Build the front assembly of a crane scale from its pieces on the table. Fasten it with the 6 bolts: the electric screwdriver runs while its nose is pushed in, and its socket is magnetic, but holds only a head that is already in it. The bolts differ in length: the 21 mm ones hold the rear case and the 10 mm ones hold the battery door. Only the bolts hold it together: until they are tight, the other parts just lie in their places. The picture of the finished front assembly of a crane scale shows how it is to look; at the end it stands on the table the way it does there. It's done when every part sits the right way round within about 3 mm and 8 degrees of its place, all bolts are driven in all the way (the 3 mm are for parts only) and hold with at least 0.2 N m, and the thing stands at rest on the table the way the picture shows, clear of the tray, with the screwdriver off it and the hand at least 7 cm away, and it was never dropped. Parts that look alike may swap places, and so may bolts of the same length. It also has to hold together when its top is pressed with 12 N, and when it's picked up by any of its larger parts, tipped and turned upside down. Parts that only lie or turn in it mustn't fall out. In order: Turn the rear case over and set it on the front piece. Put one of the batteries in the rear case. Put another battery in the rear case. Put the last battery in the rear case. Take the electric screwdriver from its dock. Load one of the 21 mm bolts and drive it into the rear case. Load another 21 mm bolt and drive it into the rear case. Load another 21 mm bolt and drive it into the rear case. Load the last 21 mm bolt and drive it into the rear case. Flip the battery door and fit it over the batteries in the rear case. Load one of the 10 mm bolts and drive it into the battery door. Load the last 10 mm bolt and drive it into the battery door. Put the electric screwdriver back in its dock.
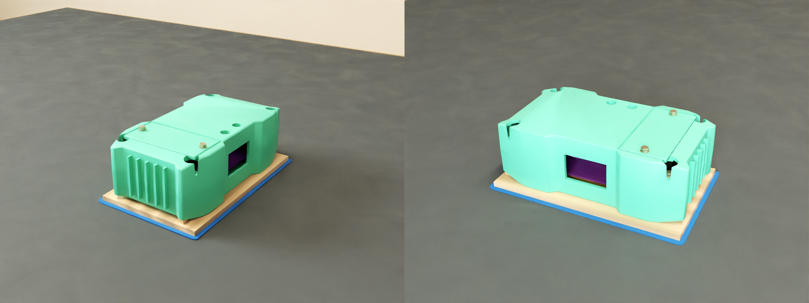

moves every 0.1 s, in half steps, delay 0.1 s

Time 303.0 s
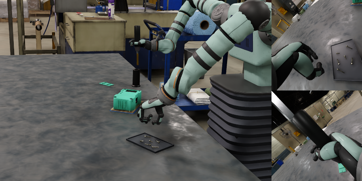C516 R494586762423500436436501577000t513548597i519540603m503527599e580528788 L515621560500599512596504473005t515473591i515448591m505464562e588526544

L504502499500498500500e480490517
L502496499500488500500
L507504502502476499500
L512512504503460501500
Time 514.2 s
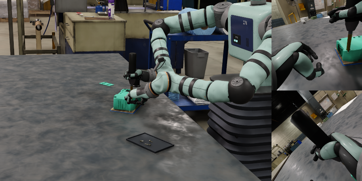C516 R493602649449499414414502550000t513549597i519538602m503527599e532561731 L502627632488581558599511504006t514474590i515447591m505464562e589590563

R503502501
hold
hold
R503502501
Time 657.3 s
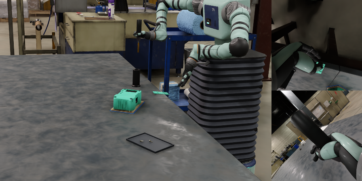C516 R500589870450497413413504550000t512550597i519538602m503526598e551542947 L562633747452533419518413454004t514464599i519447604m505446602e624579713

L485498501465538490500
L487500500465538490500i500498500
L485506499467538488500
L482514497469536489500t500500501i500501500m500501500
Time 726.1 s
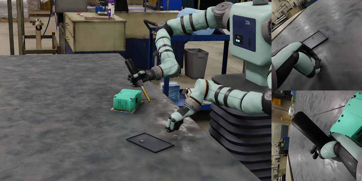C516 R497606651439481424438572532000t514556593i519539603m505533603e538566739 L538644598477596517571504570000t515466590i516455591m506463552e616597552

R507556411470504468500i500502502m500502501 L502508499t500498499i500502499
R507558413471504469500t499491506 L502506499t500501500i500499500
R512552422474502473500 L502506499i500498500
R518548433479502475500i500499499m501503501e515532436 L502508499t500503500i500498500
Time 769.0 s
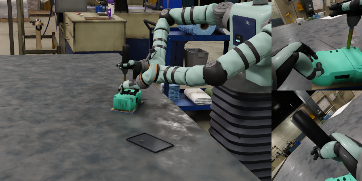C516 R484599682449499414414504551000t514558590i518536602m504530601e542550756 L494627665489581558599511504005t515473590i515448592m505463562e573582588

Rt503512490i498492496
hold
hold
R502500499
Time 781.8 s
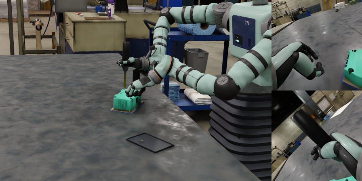C516 R484596683449498414414505551000t513559590i517536602m504529600e543548757 L500623638464588532576507564005t515473590i515448592m505464562e584595584

L528520411492432488500
L525518410494432487500
L525520408496432487500e509514541
L524522406496434487500
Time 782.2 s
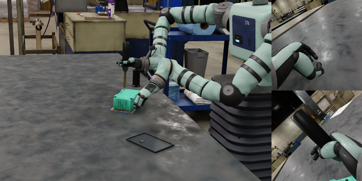C516 R484596683449498414414505551000t513559590i517536602m504529600e542548757 L505628617462592510536505593005t515473590i515448592m505463562e590602592

R503496497 L524524406498434486500
L523526408499434485500
L521528411502436487500
L519528418503440489500
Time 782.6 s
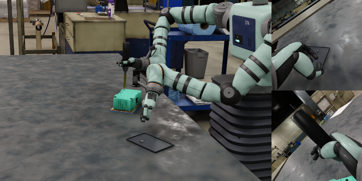C516 R485596682449498414414505551000t513559590i517536602m504529600e542548757 L510634596471596493487504599005t515473590i515448592m505463562e590602599

L517524431504450492500
L514518451503466495500
L512510471501480496500
L507502489
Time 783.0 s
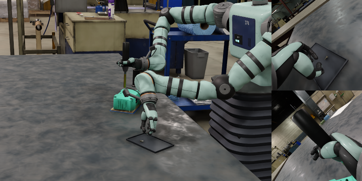C516 R484596682449498414414505551000t513559590i517536602m504529600e542548757 L513640581482597487453503588005t515473590i515448592m505463562e584598601

Ri498491495 L504498499500498500500
hold
hold
Ri498492496
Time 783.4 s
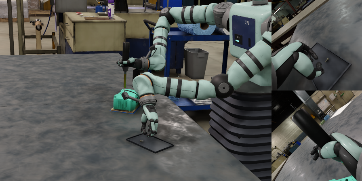C516 R485596682449498414414505551000t513559590i518535601m504529600e542548757 L514640580483598486449504586005t515473590i515448592m505463562e584597602

Rt502510492
hold
Ri498491495
Rt502509493
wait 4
Rt502509494
L501498497
L492502490500496500500
Rt503509493m500499500 L484508484499494503500
L486516488499496503500
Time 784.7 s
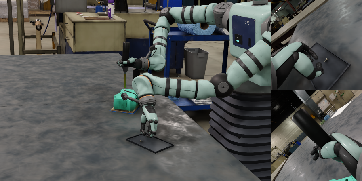C516 R485596682449498414414505551000t513559590i517535601m504529600e542548757 L513641579484598486448504585005t515473590i515448592m505463562e582595601

Rm499498499 L491520492
Rm499497498 L498514494
Rt502509494 L503508497
Rm500498499
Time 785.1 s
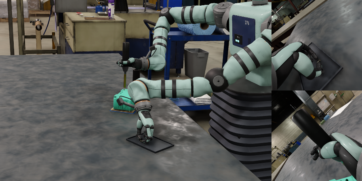C516 R484596682449498414414505551000t514560589i517535601m504529601e542548757 L510645577483597485447504584005t515473590i515448592m505463562e578591600

Rm500499499 Lt500501501
Rt502509493 L503504497502498499500
Lt499502501
L504504499500500500500i500499500
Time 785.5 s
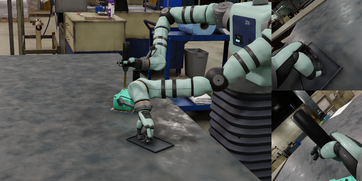C516 R485596683449498414414505551000t513559589i517535601m504529600e542548757 L510645577483597485446503584004t515473589i515448591m505463562e578590600

Lt500502502
hold
L506502498
Lt500503503
Lt500501501
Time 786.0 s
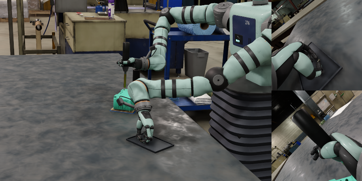C516 R485596683449498414414505551000t514560589i517535601m504529600e542548757 L510645577483597485446503584005t515473589i515447591m505463562e578590600

Lt500498500i500503499m500500499
Rt502508494 Lt501496499i501505498m500500497
Lt501494498i501506497
Li501505498m500500497
Lm500500497
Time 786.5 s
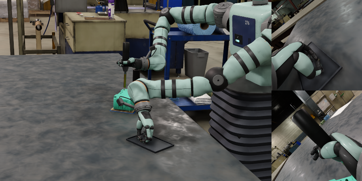C516 R485596683449498414414505551000t514560589i517535601m504529600e542548757 L510646577483597485446503584000t515469588i516452589m506463560e578590600

L504496499t500498500i500502500
Lt500498501i500502500m500500497
Lt500497500i501503500
Lt500497500m500500498
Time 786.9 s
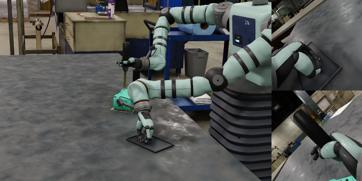C516 R485596682449498414414505551000t514560589i517535601m504529600e542548757 L510646577483597485446504584000t516466588i516454589m506463556e578590600

Lt500496499i501504499m500500498
Lt499499501i499501500m500500498
Lt499503502i499498501m500499499
Lm500500503
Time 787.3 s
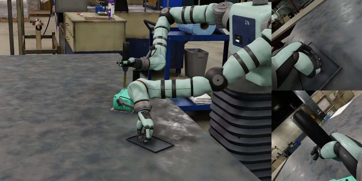C516 R485596682449498414414505551000t514560589i517535601m504529600e542548757 L510646577483597485446504584000t516466588i516455590m506463554e578590600

Lm500500505
L506500500t499504502i499497501m500500506
L508500499502500499500
hold
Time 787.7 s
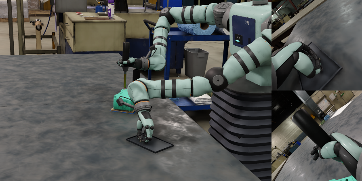C516 R485596682449498414414505551000t514560589i517535601m504529600e542548757 L510645577483597485446504584000t515467589i516453591m506463558e578590600

Lt499502502i500500501m500500502
Lt499501501m500500503
Rt502508495 Lt499497501i500504501
Li500504500
Li500504500
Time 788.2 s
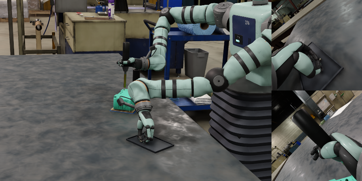C516 R485596683449498414414505551000t514559589i517535601m504529600e542548757 L510645577483598486446503584000t515467590i516454591m506463562e578591600

Rt502509494 Lt500501501i500501500
Lt500499499i500503498m500500499
Lt500496498i501505497m500500497
Lt500495497i501506496
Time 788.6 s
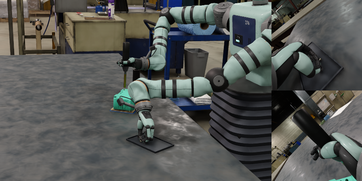C516 R485596682449498414414505551000t513559590i517535601m504529600e542548757 L510645577483598486446503584000t515466589i516455591m506463562e578591600

Li501506497m500500497
L504496499m500500497
L504488499
L504480499m500500497
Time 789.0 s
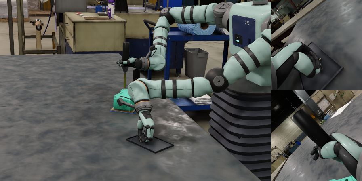C516 R484596682449498414414505551000t513559590i517535601m504529600e542548757 L510645577484598486446503584000t515466589i516455591m506463558e578591600

L504476501
L506482500t501494497m500500497
hold
Lm500500498
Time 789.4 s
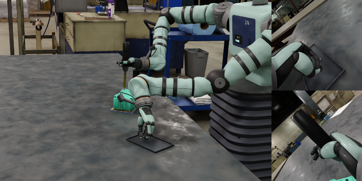C516 R485596682449498414414505551000t513559590i517535601m504529600e542548757 L510642577483598486446503584000t515466590i516455591m506463555e579592601

Lm500499498
Rm500499500
Rt502509493
hold
Rm499498499
Rt502508494
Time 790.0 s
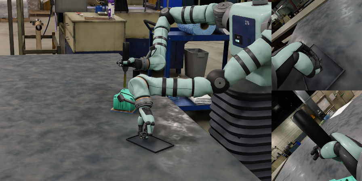C516 R485596682449498414414505551000t514560589i517535601m504529601e542548757 L510642577483598486446503584000t515466590i516455591m506462552e579592601

Rt502507496i498492496
R503490491499500496500t500502500i499496498m501502502 L509492503500508500500
R506484481495500491500t499499503i500498500m501506504 L518484509501520502500
R506476468489502487500t498496504i501500500m502507504 L528476514499534503500
R506470454483504480500t498495505m501506503 L536472520499544503500
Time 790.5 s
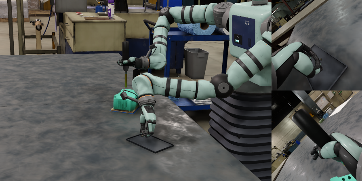C516 R485594680448498414415510551000t514558591i518538603m504531603e542548757 L512640578481597488455503589000t515466590i516455591m506462552e583597601

R507478445481504475500t498493506i500499500m501504502 L542474524499550503500i501505497
R509490442481504473500t497492506i499501500 L542482526499554503500e571546460
R510504440479504473500t498491506i499500500 L540490527499554503500
R509516438478504471500 L540496525501554502500
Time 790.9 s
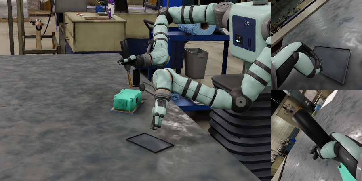C516 R486592668445494417420534550000t514557592i519539603m504532603e539548752 L521635584475597495492504600000t515466590i516456591m506462552e599609596

R512526439478504471500t498490507 L540498525503556501500e558514433
R514532439478504471500 L540500525501556502500
R515536438478504471500i500501500 L540508527501554502500
R515538438478504471500 L540516527503554501500e547486419
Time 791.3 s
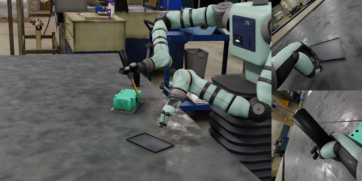C516 R488599655441492420432559544000t514557592i519539603m504532603e536555742 L529635590474596505533504594000t515466590i516456591m506462552e613613582

R518542439479504473500 L538524525504554501500
R519544441481504473500t498489507i500501501 L537530524504550501500
R521546441480502471500e500534448 L531530517503538501500
R521546441479502473500 L518526511503524501500
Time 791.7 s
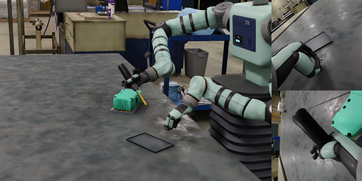C516 R491609641437491423448578534000t514557592i519539603m504532603e535564731 L537641596477596515566504575000t515466590i516456591m506462552e623609566

R521546443481504475500 L508520506t501494497
R521546443481504475500 L503514501502504499500t501495497i501505498
R522544446482502477500 L503508501t500498499i500502499
R524540452485502480500 L503504501500500500500t500501500i500499500
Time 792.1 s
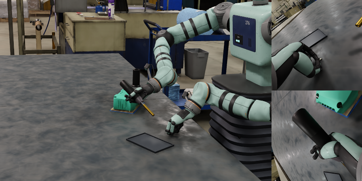C516 R495620628433491426465591521000t514557592i519539604m504532603e537573720 L538646597478596518571503570000t515466590i516456591m506462552e625607562

R525534460488502483500 L503504501
R527532468491500486500 L503506501t500503500i500498500
R527528472493500492500 Li500498500e494496496
R524524475494500494500 Lt500502502i500499501m500501507
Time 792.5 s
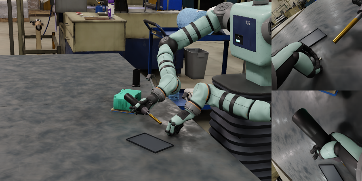C516 R501629619431492428476596512000t514557592i519539604m504532603e540580712 L538646597477596518571503570000t515466588i516455590m506462552e625607562

R521518481496498493500 L503504501t500500501i500502500m499501509
R518512486498498494500 Lt500499501m499501506
R512506492499500498500 Lm500500501
Lm500500498
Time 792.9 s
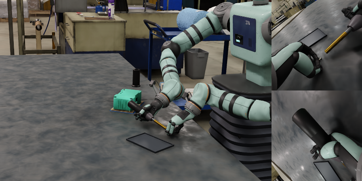C516 R505633615431492428480598509000t514557592i519539604m504532603e543584708 L538646597478596518571504570000t515466588i516455590m505463560e625607561

hold
Lm500500498
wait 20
R501496502
hold
hold
hold
hold
hold
hold
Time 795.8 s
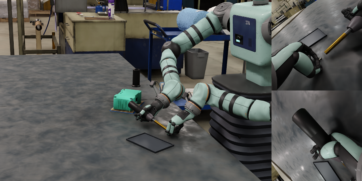C516 R505633615431492428479598508000t514557592i519539604m504532603e544584708 L538646597478596518571504570000t515466588i516455590m505463557e625607561

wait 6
R502498499
R506502494502500499500
R510506491504500501500
R508506493
R507504496
